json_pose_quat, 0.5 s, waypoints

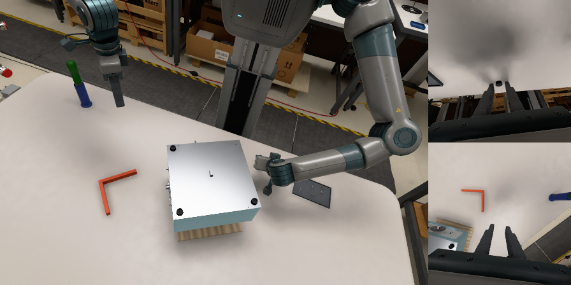R 467 -330 278, 0 0 -100, -77 -64 0, 32. L 290 191 19, -70 -12 -71, 17 -99 0, 32. Base. Camera 932 75 805, -62 -11 -77, -32 94 13
{"right": {"position": [0.467, -0.330, 0.278], "rotation": [0.002, 0.905, -0.426, -0.001], "gripper": 0.032}, "left": {"position": [0.290, 0.191, 0.019], "rotation": [0.033, 0.921, 0.077, -0.381], "gripper": 0.032}, "base": [0.000, 0.000, 0.000]}

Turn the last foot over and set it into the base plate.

{"right": {"position": [0.465, -0.321, 0.275], "rotation": [-0.009, 0.907, -0.420, -0.016]}, "left": {"position": [0.291, 0.192, 0.028], "gripper": 0.000}}
